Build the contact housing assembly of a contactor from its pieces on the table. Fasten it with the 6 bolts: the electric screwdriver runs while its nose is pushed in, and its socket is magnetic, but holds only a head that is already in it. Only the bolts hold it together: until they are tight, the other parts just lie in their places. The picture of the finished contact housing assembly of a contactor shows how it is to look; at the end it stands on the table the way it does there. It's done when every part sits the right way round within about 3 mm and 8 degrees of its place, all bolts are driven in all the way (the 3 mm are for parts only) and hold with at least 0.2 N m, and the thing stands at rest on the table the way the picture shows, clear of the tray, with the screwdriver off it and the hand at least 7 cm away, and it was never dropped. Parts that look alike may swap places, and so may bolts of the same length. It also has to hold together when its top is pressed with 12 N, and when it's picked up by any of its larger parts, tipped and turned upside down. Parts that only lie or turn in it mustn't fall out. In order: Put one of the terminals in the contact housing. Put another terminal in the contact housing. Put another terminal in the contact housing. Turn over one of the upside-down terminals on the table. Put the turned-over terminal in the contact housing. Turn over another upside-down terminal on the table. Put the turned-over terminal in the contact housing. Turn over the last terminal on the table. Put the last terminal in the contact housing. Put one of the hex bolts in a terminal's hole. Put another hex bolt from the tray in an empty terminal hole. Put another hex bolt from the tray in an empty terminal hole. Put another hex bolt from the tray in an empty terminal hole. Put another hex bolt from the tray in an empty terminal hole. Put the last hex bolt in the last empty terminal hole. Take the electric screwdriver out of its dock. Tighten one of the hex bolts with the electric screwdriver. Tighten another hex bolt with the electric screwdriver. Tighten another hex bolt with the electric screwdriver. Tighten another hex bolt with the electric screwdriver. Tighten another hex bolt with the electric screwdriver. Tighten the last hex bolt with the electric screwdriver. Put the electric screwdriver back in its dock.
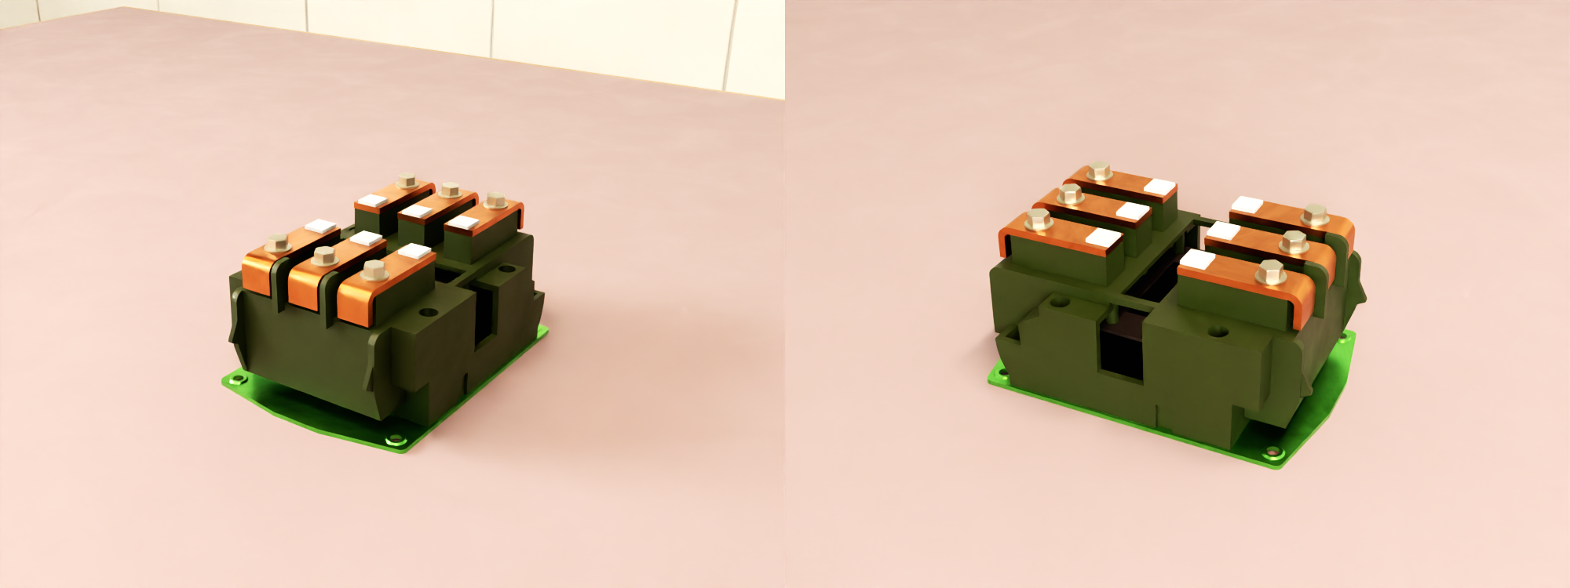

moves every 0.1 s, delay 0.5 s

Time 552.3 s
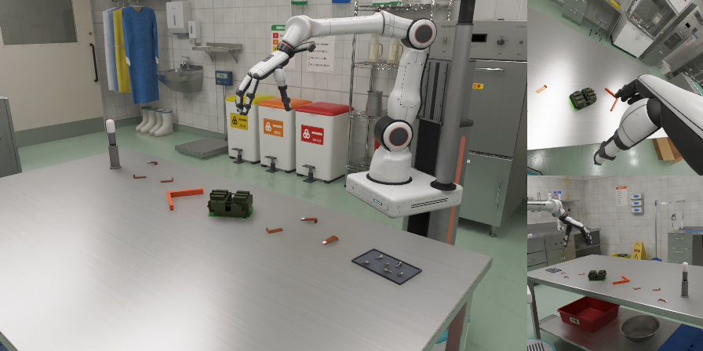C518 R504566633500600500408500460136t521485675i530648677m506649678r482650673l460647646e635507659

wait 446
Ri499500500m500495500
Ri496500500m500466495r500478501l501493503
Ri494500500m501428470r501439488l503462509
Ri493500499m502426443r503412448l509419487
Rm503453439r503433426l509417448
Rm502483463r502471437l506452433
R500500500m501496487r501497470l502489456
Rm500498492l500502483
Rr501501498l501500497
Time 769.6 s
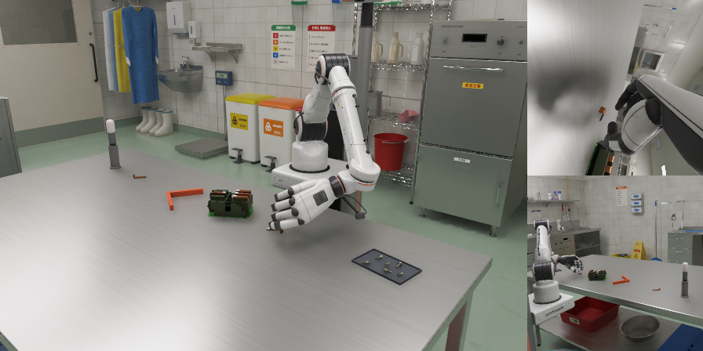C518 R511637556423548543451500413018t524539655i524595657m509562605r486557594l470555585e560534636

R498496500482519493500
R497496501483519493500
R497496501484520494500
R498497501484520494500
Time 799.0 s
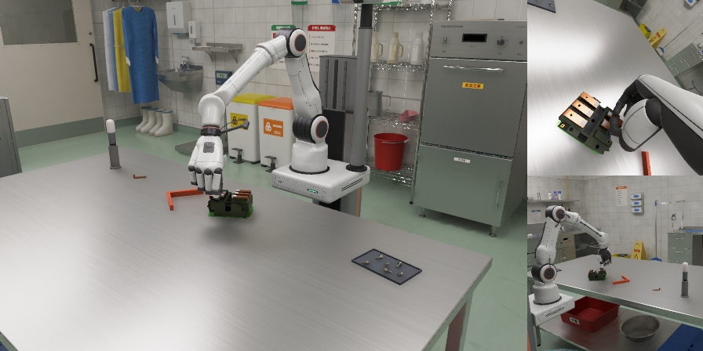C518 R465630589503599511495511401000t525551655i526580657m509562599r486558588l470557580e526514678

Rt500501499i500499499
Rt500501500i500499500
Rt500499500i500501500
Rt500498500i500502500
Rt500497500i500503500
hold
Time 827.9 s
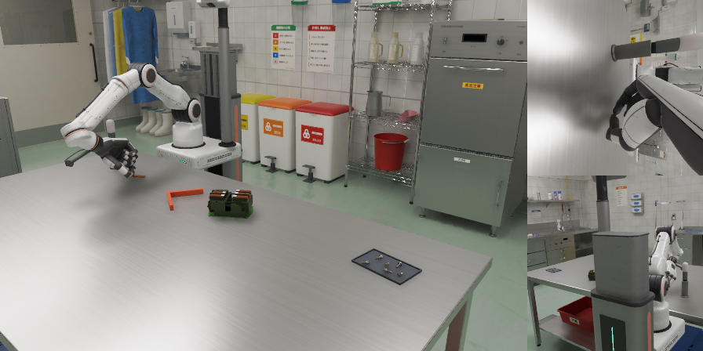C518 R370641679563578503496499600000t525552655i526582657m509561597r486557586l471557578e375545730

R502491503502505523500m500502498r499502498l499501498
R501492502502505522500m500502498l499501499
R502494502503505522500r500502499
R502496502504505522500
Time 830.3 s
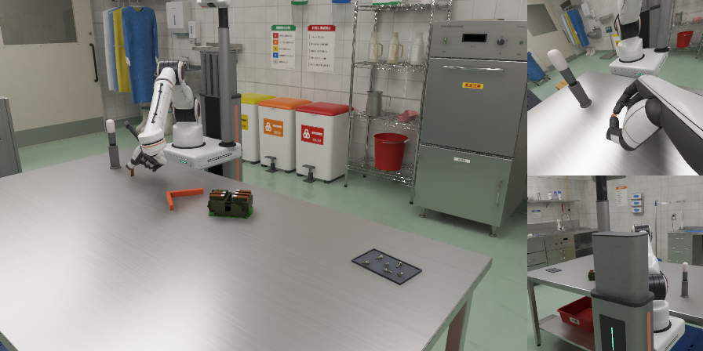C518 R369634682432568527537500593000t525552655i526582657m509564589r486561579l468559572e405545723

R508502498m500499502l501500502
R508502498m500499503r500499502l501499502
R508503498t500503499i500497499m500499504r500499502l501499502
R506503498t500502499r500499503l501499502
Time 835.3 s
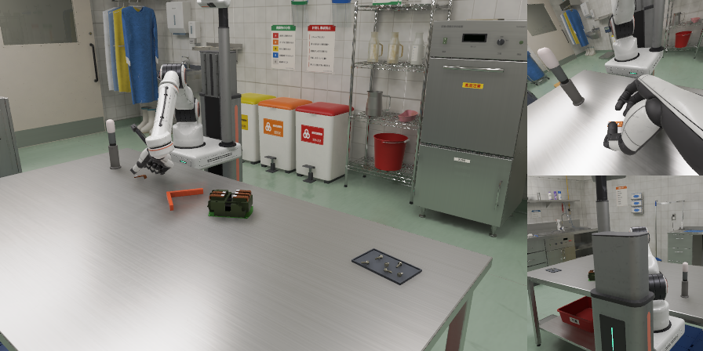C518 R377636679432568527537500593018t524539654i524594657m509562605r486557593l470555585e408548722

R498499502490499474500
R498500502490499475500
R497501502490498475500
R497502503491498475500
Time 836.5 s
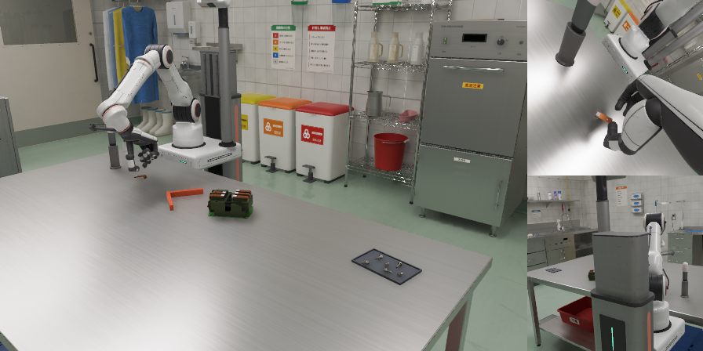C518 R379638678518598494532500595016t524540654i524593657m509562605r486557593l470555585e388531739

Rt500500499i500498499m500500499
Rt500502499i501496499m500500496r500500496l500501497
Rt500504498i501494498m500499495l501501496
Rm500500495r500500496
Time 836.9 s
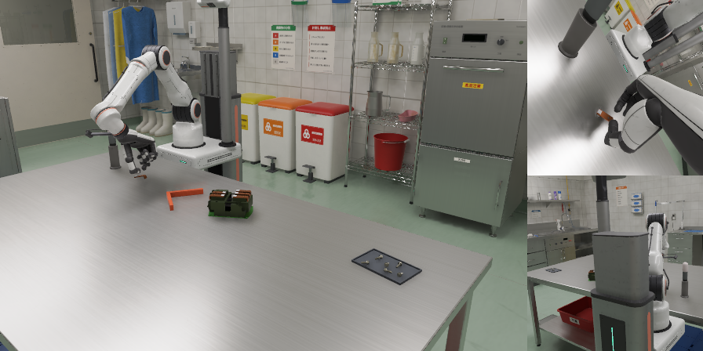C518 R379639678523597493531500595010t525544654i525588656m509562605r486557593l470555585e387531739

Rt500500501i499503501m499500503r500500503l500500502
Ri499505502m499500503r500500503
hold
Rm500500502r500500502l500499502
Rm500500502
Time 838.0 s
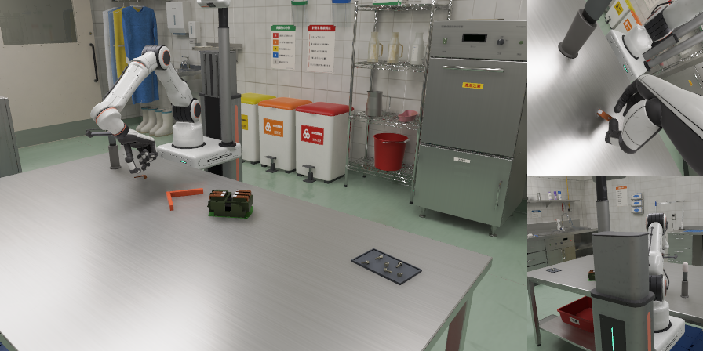C518 R379639678522597493531500595007t524546654i525587657m509561605r486557594l470555585e387531739

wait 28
R498501502
R496504503500501499500
R494506504
R493508504
R495508503
R497507502
R498505502
R499504502
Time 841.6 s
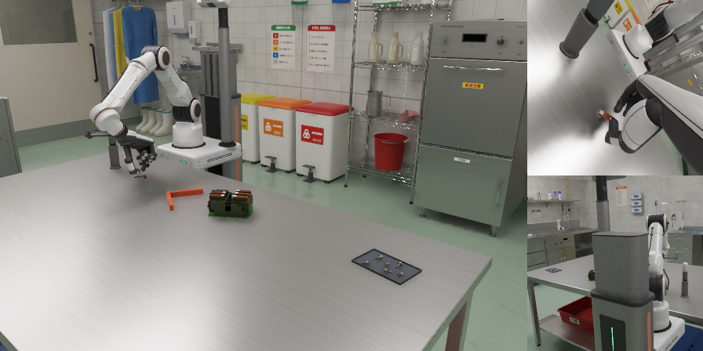C518 R378641679523597493532499595007t524546654i525587657m509561605r486557594l470555585e387532739

hold
R500500501
hold
hold
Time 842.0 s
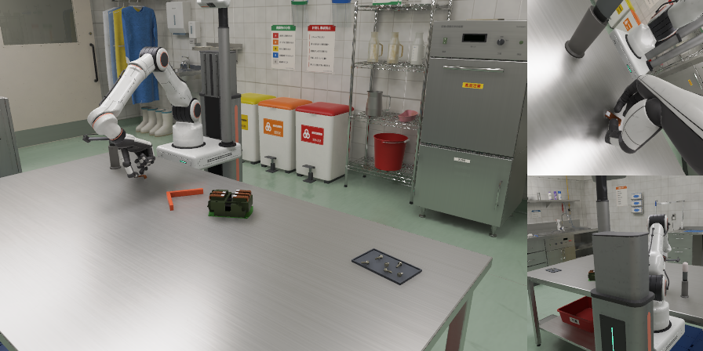C518 R376644680523597493532499595007t524546654i525587657m509561605r486557594l470555585e385533738

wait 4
Rt500503500i500497500
Rt500505500i501495500
hold
Rt500503500i501495500
Rt500503500i500495500
Rt500498500i500495500
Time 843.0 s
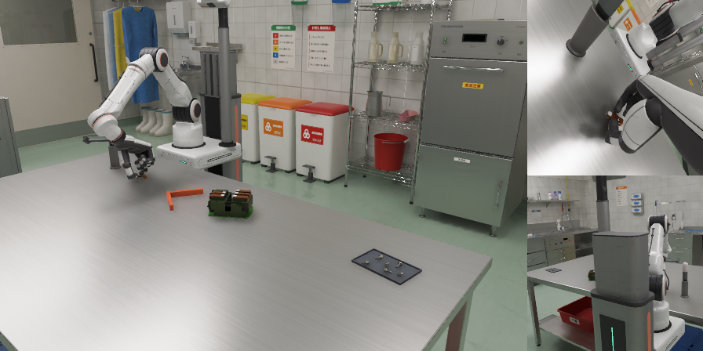C518 R375645680523597493532500595006t525547654i525587657m509561605r486557594l470555585e385533737

Rt500499499i500498498r500500499l500501499
Rt500502498i500497497m500500497r500500496l501501497
Rm500500495l501501496
R500498501t500505499r500500496
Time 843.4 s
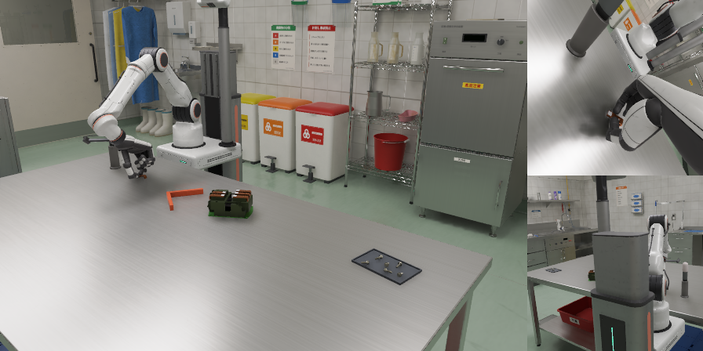C518 R375645680523597493532500595000t525551655i526581657m509561605r486557594l470555585e385533737

R500496501m500500495r500500496l500500496
R500492501m500500496r500500496
R500489501i500496499m500500496r500501496l500501497
R500487501m500500496r500501497l500501497
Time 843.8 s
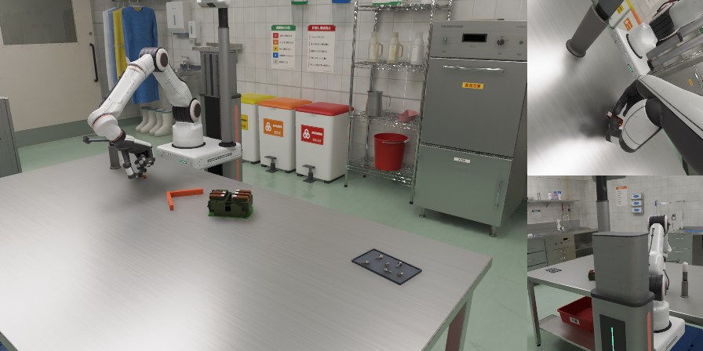C518 R375645680523597493532500595000t524550654i526580656m509562602r486557591l470556582e385533737

R500486501m500501497r500501497
R500487501i501496498r500502498l500501498
R500491501m500501499r500502498
R500495501
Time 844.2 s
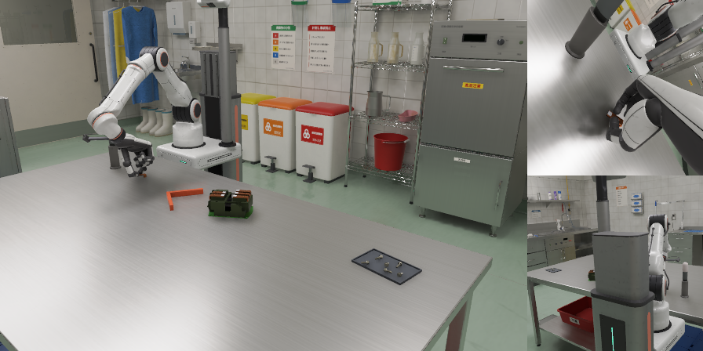C518 R375643680523597493532500595000t524551654i526581656m509562597r486557587l470556579e385533738

hold
hold
hold
hold
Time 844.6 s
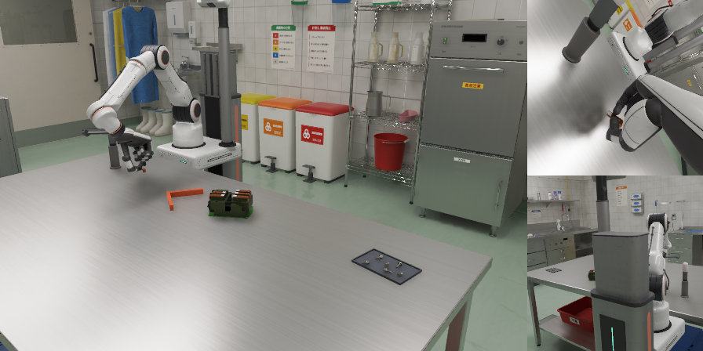C518 R375638680523597493532500595000t525551654i526580657m509563594r486559583l469558576e386531740

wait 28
R500498501500499500500t500503499m500500499
R501496501t500502499i500497498
R502493500500498500500m500500501
R503490498500497500500t500501499i500498499r500500501l501500501
R508488494501492501500m500500503r500499502l501499502
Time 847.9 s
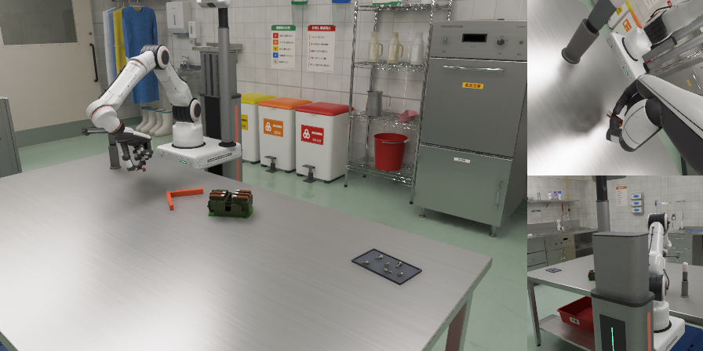C518 R375637680523597493532500595000t525551654i526580657m509563593r486560583l469558575e386531740

R513486489501486501500m500499503r500499503
R519485483501481502500l500499502
R523485480502476502500m500500502r500500502
R527487478502473502500m500500502l500500502
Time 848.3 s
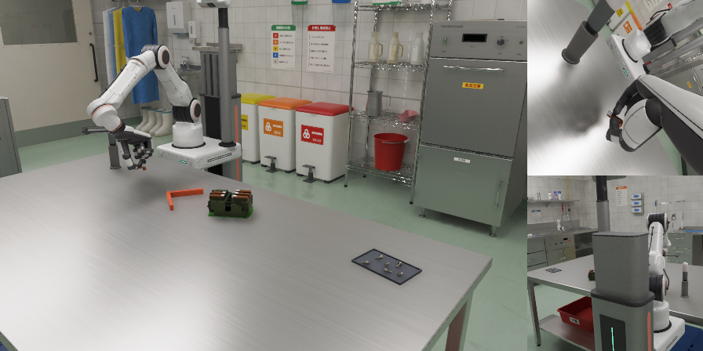C518 R376635679523597494529499596000t525551654i526580657m509563594r486560583l469558575e387531740

R528490477501472503500m500500502
R527492478501473503500m500500502r500499501
R526492479500473503500
R527493478500472503500t499500500
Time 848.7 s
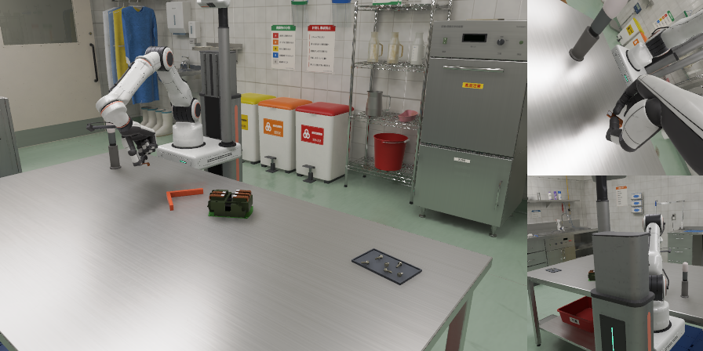C518 R382630674522597500507498600000t525551654i526580657m509562596r486559586l470557578e391533737

R527493478500472503500
R527493477499473503500
R527494477499473503500t500501500i500499499
R527494478498473503500
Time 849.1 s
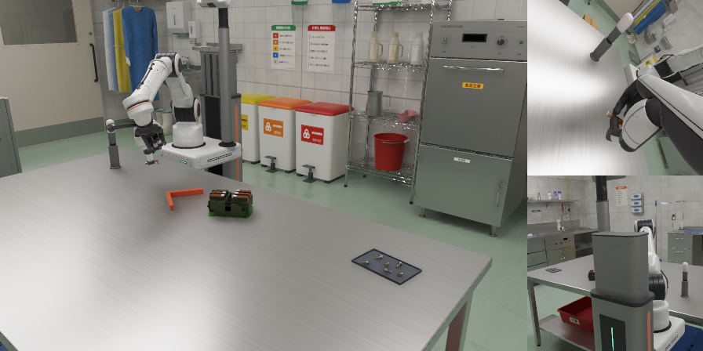C518 R395625663516598512461495592000t525551654i526580657m509562598r486558588l470557579e404539728

R527495479498472502500m500500501
R527494479498472502500r500500501
R527495479497472502500
R527496479497472502500
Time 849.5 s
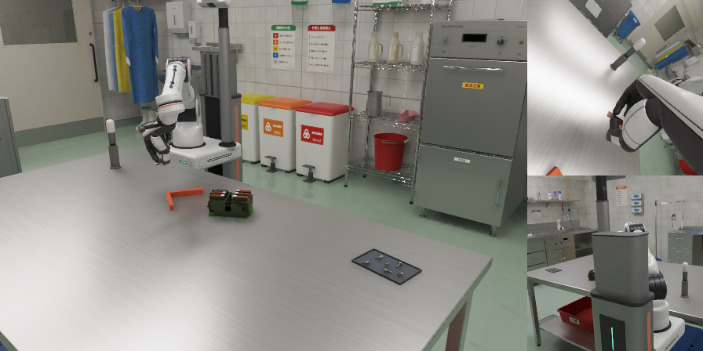C518 R406623653506598517427493568000t524551654i526580657m509562599r486558588l470557579e415544725

R527496480496472502500
R527495479496472501500
R527495480496473501500
R527497480496473500500
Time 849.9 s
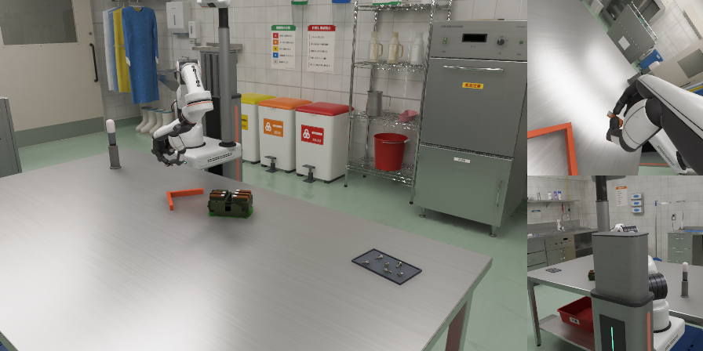C518 R417621644496599516406491533000t524551655i526580656m509562599r486558588l470557579e425545726

R526497480496472500500
R525497480496472500500
R526498480495472499500
R526499480495472499500
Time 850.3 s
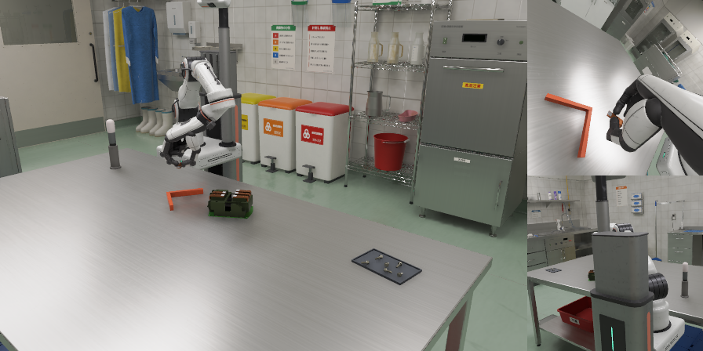C518 R428620634488599509401489493000t524551655i526580656m509562599r486558589l470557579e431542731

R526498480496472499500
R526499481496472498500
R525499481496472497500
R525500480496472497500t500502499
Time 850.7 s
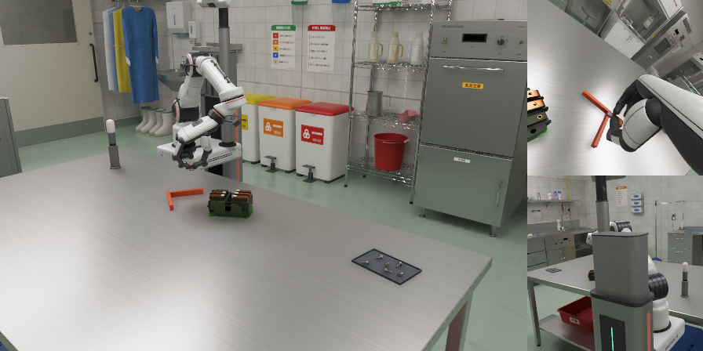C518 R440620625485599501412487454000t524551655i526580656m509562599r486558589l470557579e433537736

R524501480496473497500
R523503480496473497500
R522504480496473496500t500501500i500498500
R518506483497477496500
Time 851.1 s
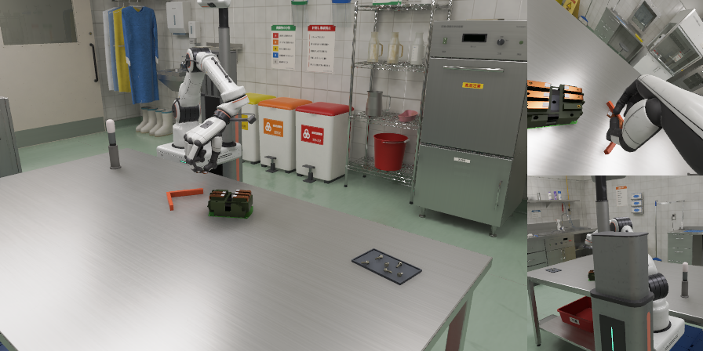C518 R450620617487599492435486426000t524551655i526580656m509562599r486558589l470557579e432534739

R513506487497484497500
R508506492498490497500t500502499
R504506497499494498500
R501503499
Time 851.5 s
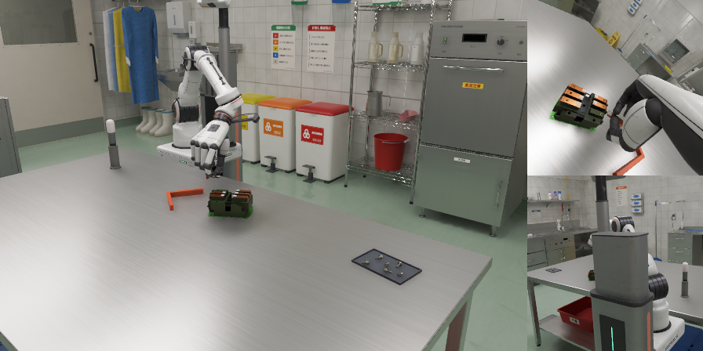C518 R462621606495599485474484405000t524551654i526581657m509562599r486558589l470557579e429533740

hold
R499499501499500499500
R499499501499500499500
hold
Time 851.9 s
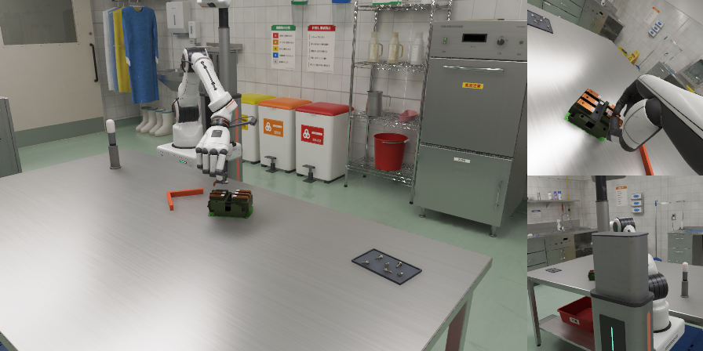C518 R467625602500598483491483402000t524552654i526580657m509562599r486558589l470557579e428534737

hold
hold
hold
hold
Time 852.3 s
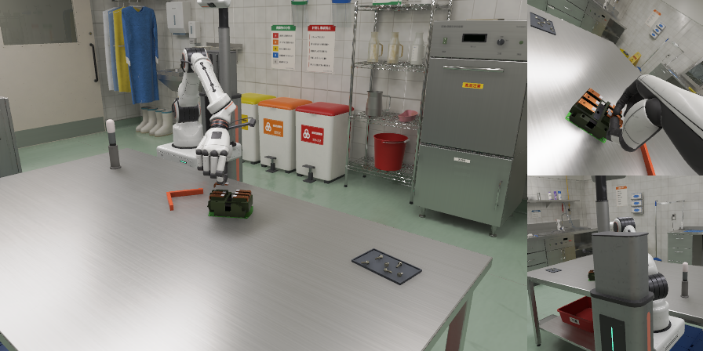C518 R467625602501598482492482402000t524552654i526580657m509562599r486558589l470557579e428534737

hold
hold
Ri500497499
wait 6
Rt500501500
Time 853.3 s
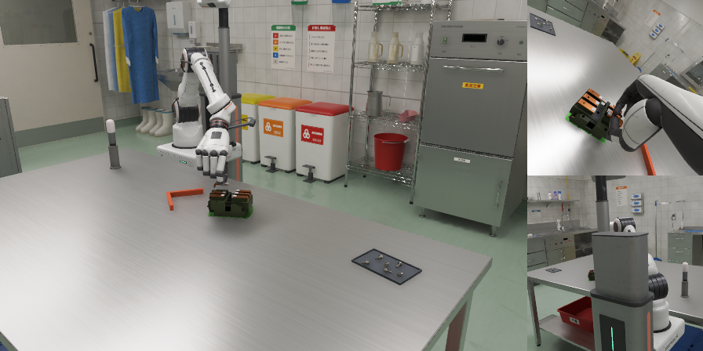C518 R467625602501598482491482402000t524552654i526580658m509562599r486558589l470557579e428534738

hold
hold
hold
hold
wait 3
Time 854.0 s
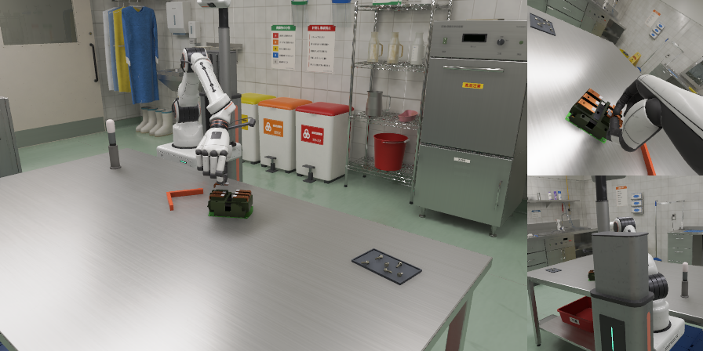C518 R467625602501598482491482402000t524551655i526580657m509562599r486558589l470557579e428534738

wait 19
R499502501500499500500
R498504501500498501500
R498506501500498501500
R499506501
R499506501
R499504501
R499502501
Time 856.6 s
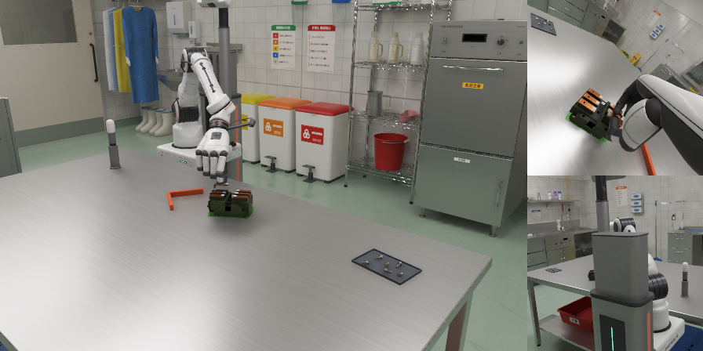C518 R467626602500598482493482402000t524551655i526580657m509562599r486558589l470557579e428534737

hold
R500499501
hold
hold
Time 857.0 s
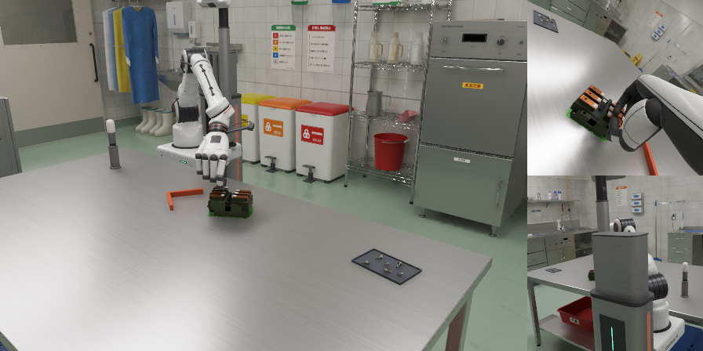C518 R466629602500598482494482402000t524551655i526580657m509562599r486558589l470557579e428535737

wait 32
R500500501
R500502501
hold
hold
hold
hold
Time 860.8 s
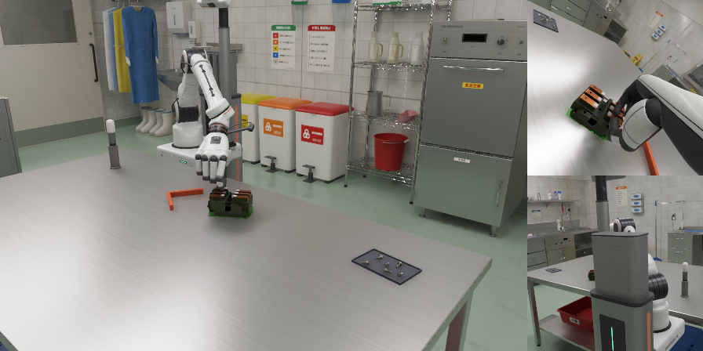C518 R466629602500598482494482402000t524551655i526580657m509562599r486558589l470557579e428535736

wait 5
Rt500501500i500499499
Rt500501500i500499500
Rt500499500i500501500
Rt500498500i500502500
Rt500497500i500503500
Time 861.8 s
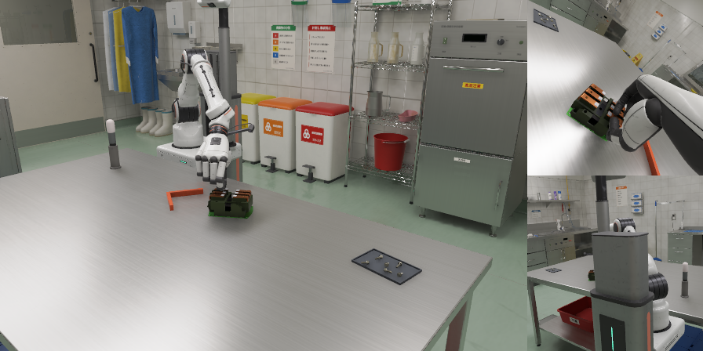C518 R466630602500598482494482402000t524551655i526580657m509562599r486558589l470557579e428535736

Rt500497500
Ri499502500
Rt500501500m500500503r500500503l500499502
R499498501i500501499l500500502
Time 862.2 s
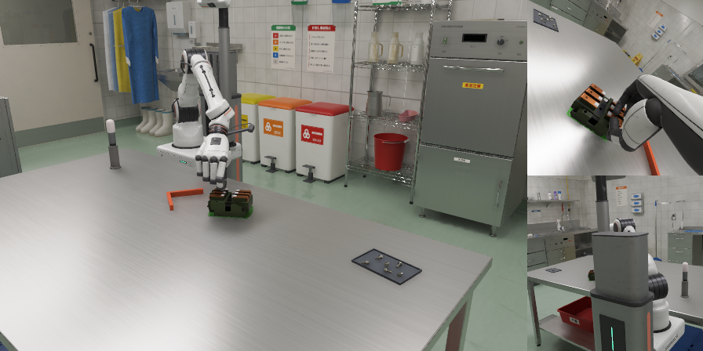C518 R466630602500598482494482402000t524550655i526581657m509562599r486558589l470557579e428535736

R499496501m500500503r500500503l500500502
R500493501m499500503r500500503l500500502
R500490501m499500503r500499502
R499489501l500499502
R497487501
